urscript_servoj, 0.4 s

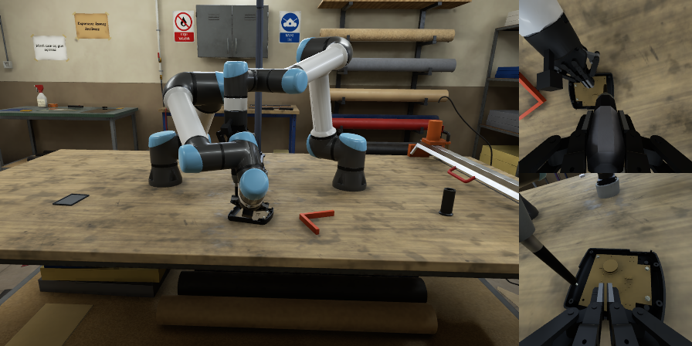R joints 25 50 64 61 76 25, 479 -8 815, -81 -11 -57, 1 98 -20, 3. L joints 38 16 89 106 90 22, 450 -53 989, 1 0 -100, -27 -96 0, 31. Camera 1589 66 1260, -96 -3 -28, -4 100 1
servoj([0.4447, 0.8779, 1.1219, 1.0638, 1.3312, 0.4285]) # right
rq_move(245) # right
servoj([0.6615, 0.2804, 1.5569, 1.8469, 1.5737, 0.3875]) # left
rq_move(161) # left

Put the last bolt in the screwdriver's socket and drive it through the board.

servoj([0.4442, 0.8845, 1.1212, 1.0698, 1.3312, 0.4286]) # right
rq_move(235) # right
servoj([0.6553, 0.3080, 1.5540, 1.8781, 1.5755, 0.3924]) # left
rq_move(190) # left
